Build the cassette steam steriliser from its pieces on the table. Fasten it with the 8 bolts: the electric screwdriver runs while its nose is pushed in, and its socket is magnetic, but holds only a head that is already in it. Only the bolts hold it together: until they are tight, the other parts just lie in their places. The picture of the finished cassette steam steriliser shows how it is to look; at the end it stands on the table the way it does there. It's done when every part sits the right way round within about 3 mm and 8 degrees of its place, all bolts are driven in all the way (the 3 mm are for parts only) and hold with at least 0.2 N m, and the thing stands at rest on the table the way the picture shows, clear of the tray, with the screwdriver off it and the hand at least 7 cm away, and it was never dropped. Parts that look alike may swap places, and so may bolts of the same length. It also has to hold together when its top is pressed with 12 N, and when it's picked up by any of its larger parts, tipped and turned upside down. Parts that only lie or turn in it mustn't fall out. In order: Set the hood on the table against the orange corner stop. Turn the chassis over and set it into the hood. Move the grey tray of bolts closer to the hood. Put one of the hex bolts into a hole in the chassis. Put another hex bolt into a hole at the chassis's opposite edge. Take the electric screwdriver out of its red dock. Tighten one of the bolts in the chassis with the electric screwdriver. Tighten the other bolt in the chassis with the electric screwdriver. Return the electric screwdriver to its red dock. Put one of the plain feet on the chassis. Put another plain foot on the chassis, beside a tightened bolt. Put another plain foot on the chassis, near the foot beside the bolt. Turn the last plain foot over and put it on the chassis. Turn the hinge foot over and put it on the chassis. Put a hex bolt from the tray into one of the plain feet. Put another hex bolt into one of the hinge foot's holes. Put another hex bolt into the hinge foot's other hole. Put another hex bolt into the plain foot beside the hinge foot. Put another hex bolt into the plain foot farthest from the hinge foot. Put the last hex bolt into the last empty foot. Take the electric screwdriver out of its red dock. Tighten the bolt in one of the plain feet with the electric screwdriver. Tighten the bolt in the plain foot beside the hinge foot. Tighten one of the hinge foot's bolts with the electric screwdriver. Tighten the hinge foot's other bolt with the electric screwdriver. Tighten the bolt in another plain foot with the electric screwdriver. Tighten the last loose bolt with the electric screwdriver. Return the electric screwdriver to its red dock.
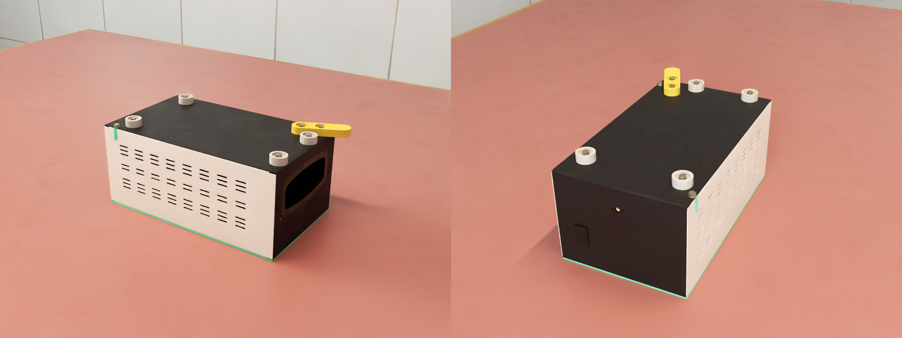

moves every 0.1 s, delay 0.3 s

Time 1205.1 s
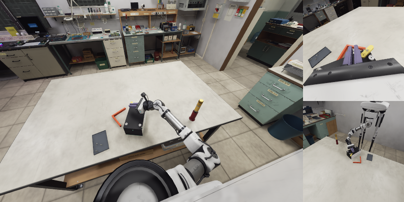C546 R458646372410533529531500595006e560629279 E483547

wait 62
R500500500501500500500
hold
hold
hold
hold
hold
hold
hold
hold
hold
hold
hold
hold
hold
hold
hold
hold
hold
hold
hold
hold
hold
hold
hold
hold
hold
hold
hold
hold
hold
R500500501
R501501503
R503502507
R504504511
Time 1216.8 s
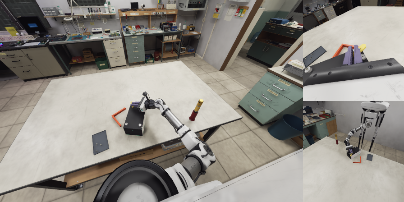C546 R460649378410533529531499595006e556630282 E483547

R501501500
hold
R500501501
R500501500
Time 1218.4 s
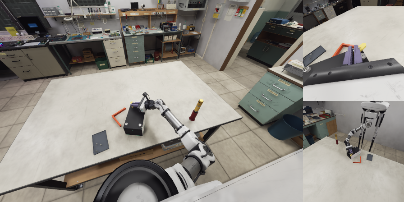C546 R460651378410533529531499595006e556631282 E483547

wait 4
R500501500
hold
R500502500
R500501499
hold
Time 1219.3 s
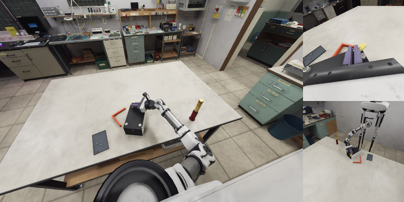C546 R460651378410533529531499595006e556631282 E483547

R500501500
hold
hold
R500500501
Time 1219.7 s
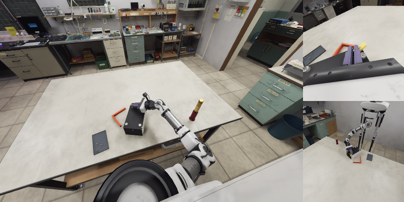C546 R460651378410533529531499595006e556631282 E483547

R500501501
hold
R499501500
hold
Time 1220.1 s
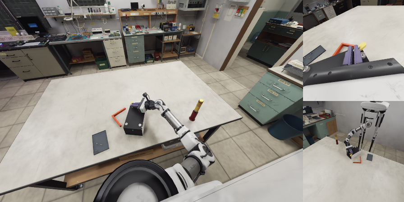C546 R460652378410533529531499595006e556631282 E483547

R499501499
R500501499
R500502500
hold
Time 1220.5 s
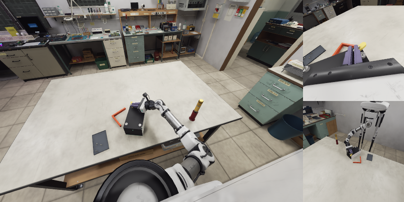C546 R460652378410533530531499595006e556632282 E483547

hold
hold
hold
hold
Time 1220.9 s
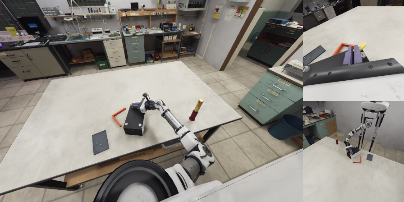C546 R460652378410532530531499595006e556632282 E483547

hold
hold
hold
hold
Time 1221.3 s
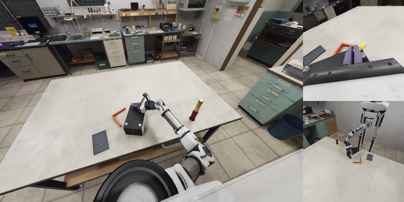C546 R460652378410532530531499595006e556632282 E483547

hold
R500501500500499499517
hold
R500500500499500500500
hold
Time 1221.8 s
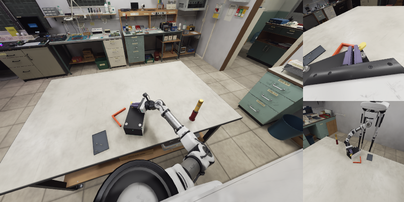C546 R460652378410532529530499595006e556632282 E483547

hold
hold
hold
hold
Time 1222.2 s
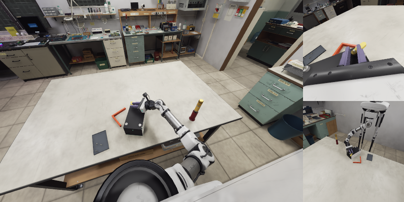C546 R460652378410533529531500595023e556631282 E483547

hold
hold
hold
hold
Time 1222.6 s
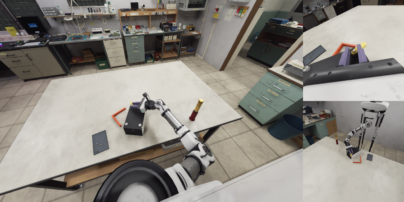C546 R460652378410533529530500595023e556631282 E483547

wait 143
R500498500
R500496500
R500492500
R499490499501499499500
R497489496503497497500
R493490492505493495487
R489493486509488492500
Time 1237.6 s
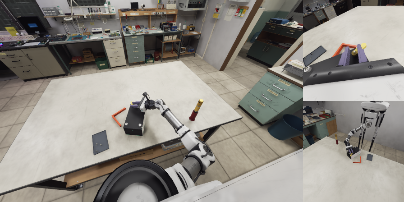C546 R460649378410533529530500595023e557630282 E483547

R486496481512484490500
R484499477514480488500
R482501475515478487500
R482502474516478487500
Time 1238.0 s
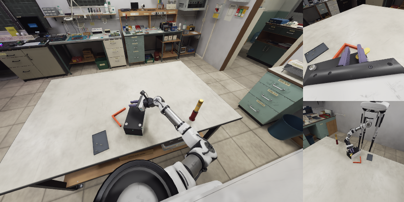C546 R457646374410539521517487598023e558625286 E483547

R482502474516477488500
R483503475516477489500
R483504475516476490500
R483505476516476490500
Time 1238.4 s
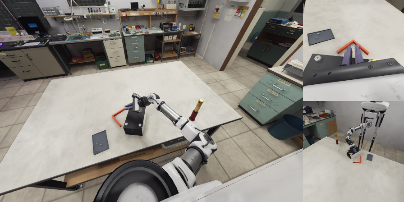C546 R449646363415553503482465592010e557619293 E483547

R482504476515476490500
R483504476515476491500
R484505476516475492500
R484506477515475492500
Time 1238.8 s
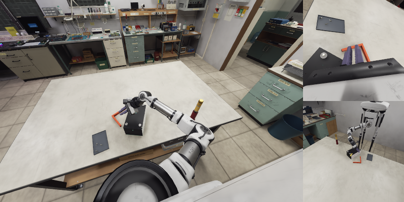C546 R442648352426566489446451568010e553612302 E483547

R484506478515475492500
R484506477515475493500
R485506477514474493500
R485507477514474493500
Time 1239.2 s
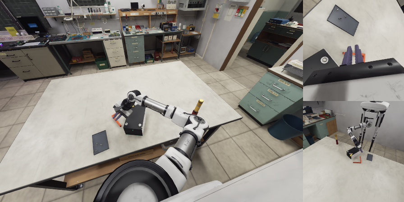C546 R434650342441578481421448531010e547606310 E483547

R485508478514474494500
R485509478514474494500
R485510479514474494500
R485511480513474494500
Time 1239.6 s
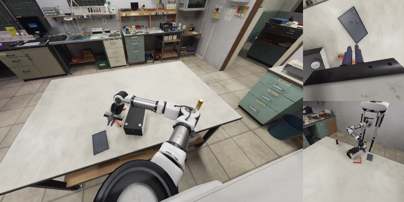C546 R428653332457588479412454487010e538600319 E483547

R485512482513473494500
R485513482513473495500
R486515482512474495500
R487517483512474494500
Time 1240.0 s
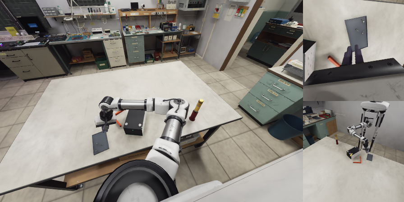C546 R421658323473595484422469446010e525594326 E483547

R488517485512475494500
R489517487511477495500
R492514491508481496500
R495510495506487497500
